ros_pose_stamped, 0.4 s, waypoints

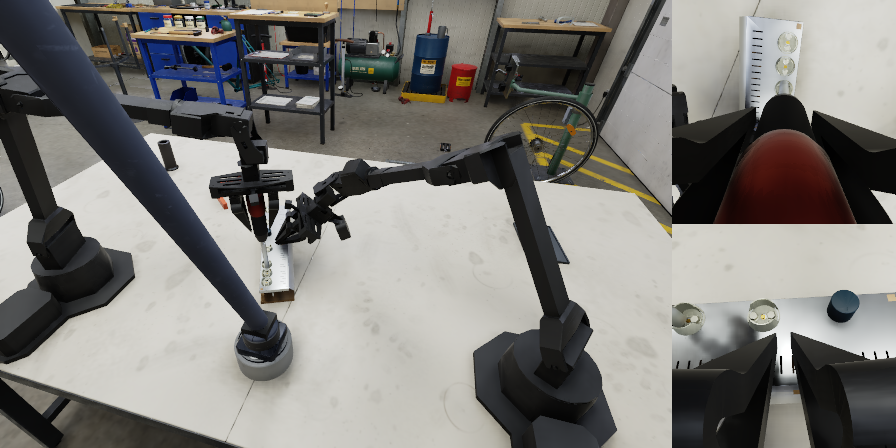R 258 71 52, -27 65 -71, 92 38 0, 8. L 178 74 158, -2 -3 -100, -42 91 -1, 35. Camera -310 -211 571, 77 20 -60, 26 -97 1
right_pose: {position: {x: 0.2577, y: 0.0710, z: 0.0520}, orientation: {x: -0.512, y: -0.769, z: -0.213, w: 0.317}}
right_gripper: {position: 0.0085}
left_pose: {position: {x: 0.1780, y: 0.0737, z: 0.1576}, orientation: {x: 0.216, y: -0.976, z: 0.010, w: 0.014}}
left_gripper: {position: 0.0346}

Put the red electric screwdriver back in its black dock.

right_pose: {position: {x: 0.2576, y: 0.0710, z: 0.0521}, orientation: {x: -0.512, y: -0.769, z: -0.213, w: 0.317}}
right_gripper: {position: 0.0082}
left_pose: {position: {x: 0.1779, y: 0.0740, z: 0.1626}, orientation: {x: 0.216, y: -0.976, z: 0.010, w: 0.014}}
left_gripper: {position: 0.0235}
